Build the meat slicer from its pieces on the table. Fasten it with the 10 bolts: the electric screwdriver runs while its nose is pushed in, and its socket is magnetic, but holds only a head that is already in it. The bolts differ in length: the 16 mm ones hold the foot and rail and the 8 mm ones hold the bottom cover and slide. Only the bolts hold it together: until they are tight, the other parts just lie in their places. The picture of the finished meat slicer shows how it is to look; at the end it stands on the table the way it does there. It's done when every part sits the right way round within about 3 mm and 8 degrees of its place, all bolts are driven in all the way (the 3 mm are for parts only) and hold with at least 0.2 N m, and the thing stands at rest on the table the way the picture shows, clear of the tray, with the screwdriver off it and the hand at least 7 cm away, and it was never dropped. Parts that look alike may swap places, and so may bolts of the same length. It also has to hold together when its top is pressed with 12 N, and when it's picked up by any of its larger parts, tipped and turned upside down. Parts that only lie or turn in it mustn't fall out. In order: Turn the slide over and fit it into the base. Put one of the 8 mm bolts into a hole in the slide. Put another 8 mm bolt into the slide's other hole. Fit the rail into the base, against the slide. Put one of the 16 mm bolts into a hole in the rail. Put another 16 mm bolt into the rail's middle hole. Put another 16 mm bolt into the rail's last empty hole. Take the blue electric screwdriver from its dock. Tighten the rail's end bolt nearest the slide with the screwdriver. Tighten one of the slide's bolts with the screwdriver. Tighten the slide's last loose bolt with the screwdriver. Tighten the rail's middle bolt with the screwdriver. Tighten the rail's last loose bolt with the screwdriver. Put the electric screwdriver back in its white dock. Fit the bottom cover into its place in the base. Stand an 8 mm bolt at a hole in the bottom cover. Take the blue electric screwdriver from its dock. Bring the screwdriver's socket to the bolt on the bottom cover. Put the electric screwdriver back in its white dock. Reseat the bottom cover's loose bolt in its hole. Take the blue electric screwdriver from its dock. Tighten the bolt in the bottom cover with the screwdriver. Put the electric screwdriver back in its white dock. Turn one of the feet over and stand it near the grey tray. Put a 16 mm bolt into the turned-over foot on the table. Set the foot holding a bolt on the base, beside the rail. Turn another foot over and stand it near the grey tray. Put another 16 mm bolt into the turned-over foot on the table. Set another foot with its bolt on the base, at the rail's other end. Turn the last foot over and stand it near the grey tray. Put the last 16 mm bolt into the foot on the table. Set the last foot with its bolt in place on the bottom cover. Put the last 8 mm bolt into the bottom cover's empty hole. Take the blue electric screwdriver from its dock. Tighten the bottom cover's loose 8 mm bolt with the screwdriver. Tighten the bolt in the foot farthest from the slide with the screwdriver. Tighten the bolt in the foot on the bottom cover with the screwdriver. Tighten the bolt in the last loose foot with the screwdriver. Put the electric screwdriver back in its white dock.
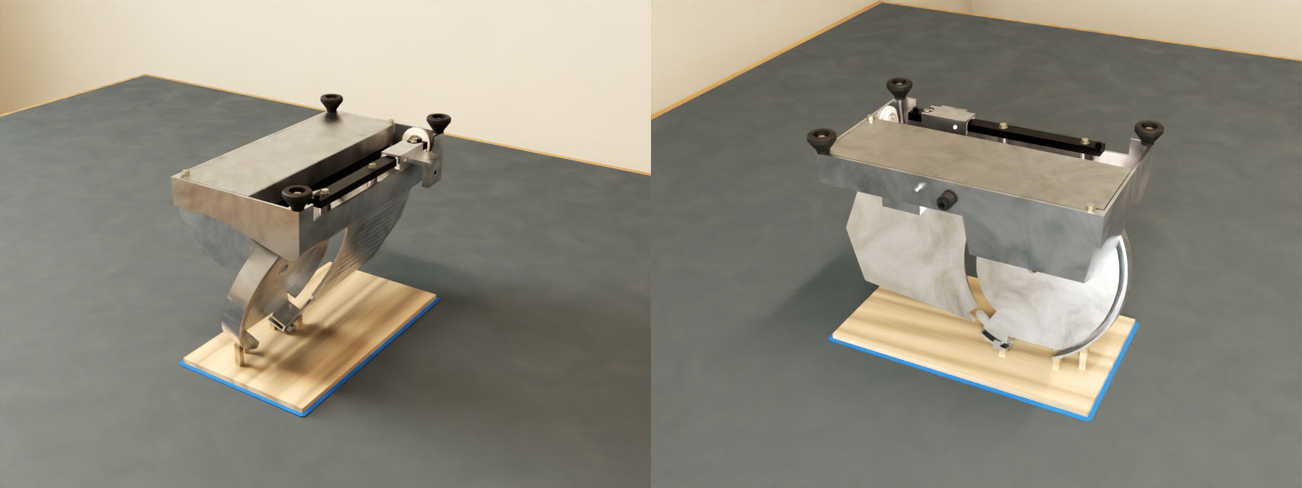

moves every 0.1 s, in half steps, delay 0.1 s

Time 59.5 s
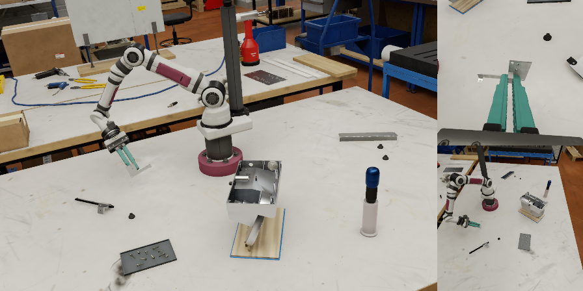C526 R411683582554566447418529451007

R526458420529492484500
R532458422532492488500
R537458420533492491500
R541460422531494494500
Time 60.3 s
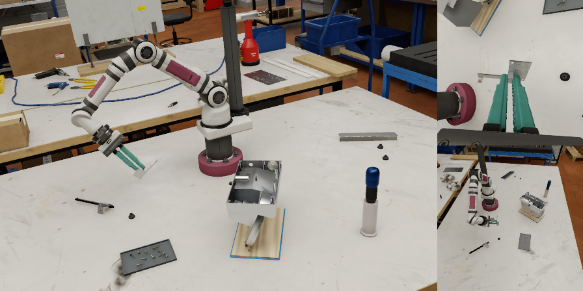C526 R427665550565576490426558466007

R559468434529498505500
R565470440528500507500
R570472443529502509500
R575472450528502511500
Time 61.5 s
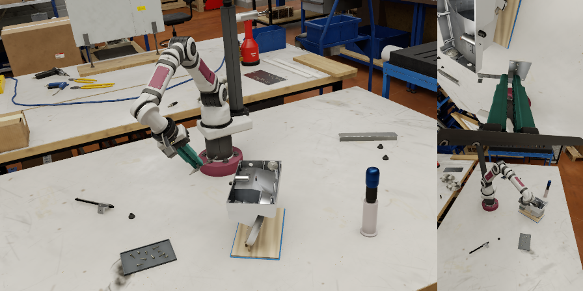C526 R478648524539584538408540505007

R594492511523506524500
R592496519522508526500
R588500526519508527500
R578506529518506526500
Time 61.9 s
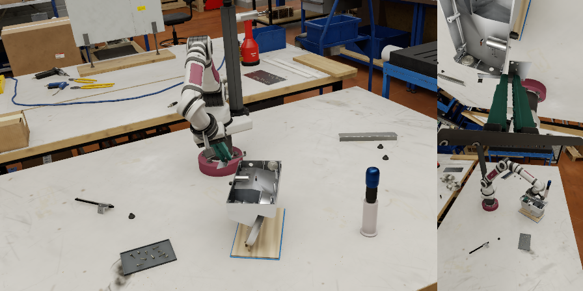C526 R498647527524583550403519514007

R563514530515504522500
R546522525512504516500
R527528517509504509500
R513526509504502505500
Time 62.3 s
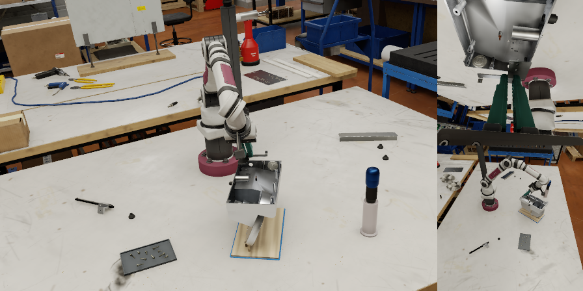C526 R510650533513581558402502518007

R505520503
R500512500500500500500
hold
hold
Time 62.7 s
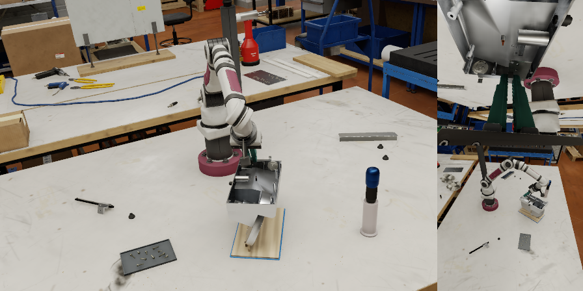C526 R511654534512580559402501519007

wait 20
R500502500
R501504498
R502508496
R502516496
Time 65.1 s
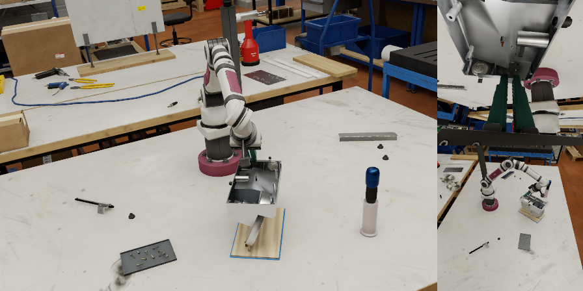C526 R511654533512580559402501519007

R499522497498502499500
R499522497
R500520500
R501516503499500502500
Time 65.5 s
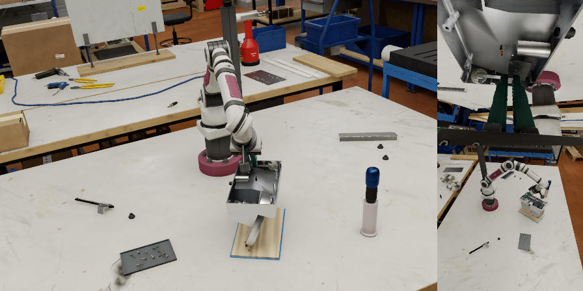C526 R511658533513580558402501519007

R501510503
R502506501
R500506500
hold
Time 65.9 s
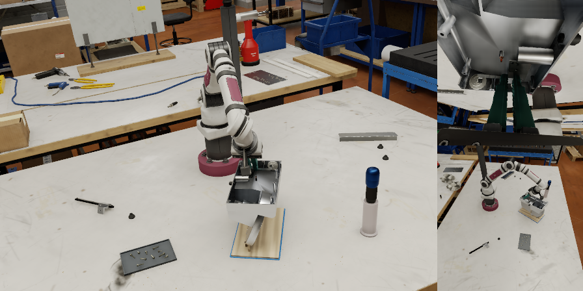C526 R512661533512580558402501519007

R500502500
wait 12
R500502500500500500515
hold
hold
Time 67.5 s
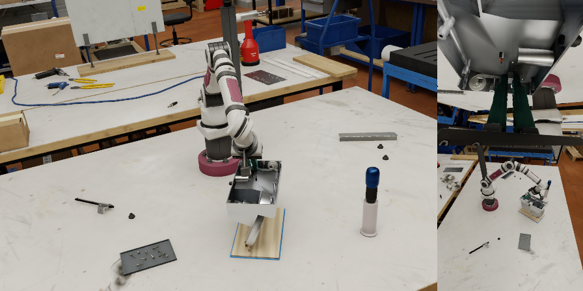C526 R512662533512580558402501519012

hold
hold
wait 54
R499498497
R499496497
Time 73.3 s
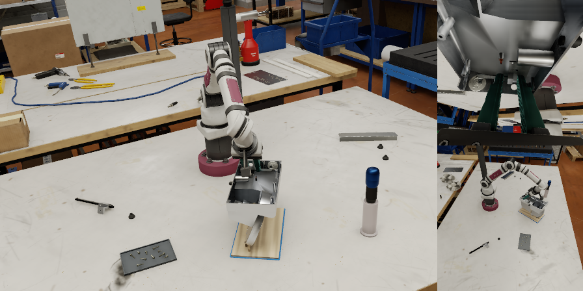C526 R512662533512580558402501519022

R498490495
R499484490
R496476486
R493466484498502499500
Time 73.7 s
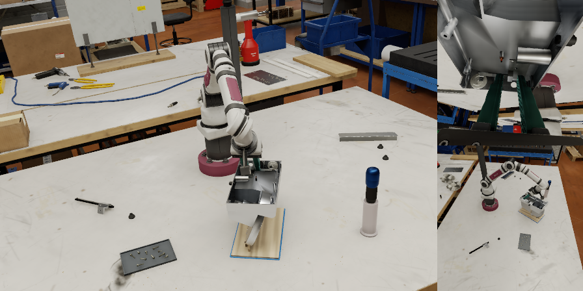C526 R511659532512581558402501519022

R479460479495504497500
R465458476490506497500
R446464470486508497500
R431472464481510494500
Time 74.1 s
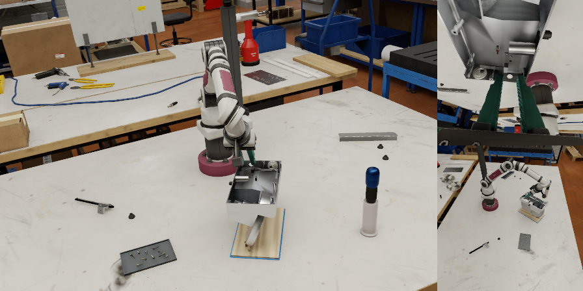C526 R507651528515583554403503522022

R420488463475508491500
R413502463470502488500
R414516466467496489500
R418528471468492492540
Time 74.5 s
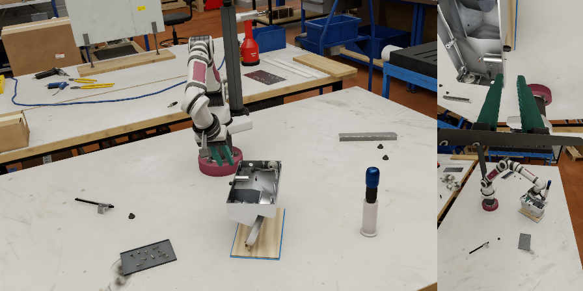C526 R491648519524589538405515526022

R421540473467488493540
R426546473464486494540
R429552472464486499540
R429556475465488501530
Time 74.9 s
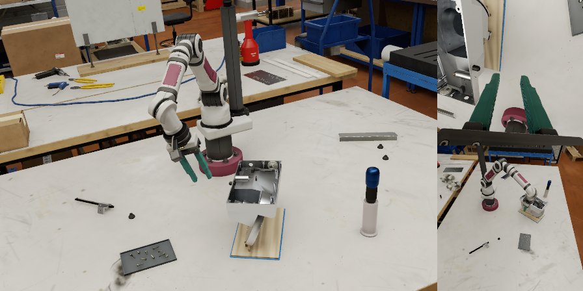C526 R474656513529594518405527513040

R429560475463488505500
R428562474464490507500
R427566475466490511500
R425568479468492517500
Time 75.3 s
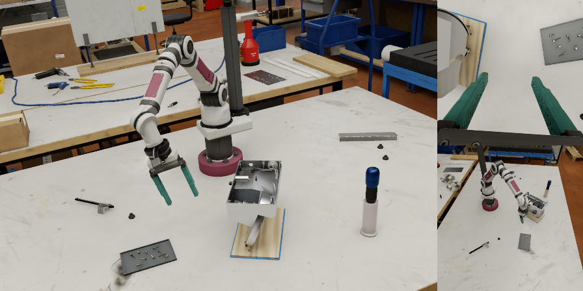C526 R456671507527596493404526496070

R420568483471494520500
R418566487474496522500
R424556492478498522500
R433550497483500523500
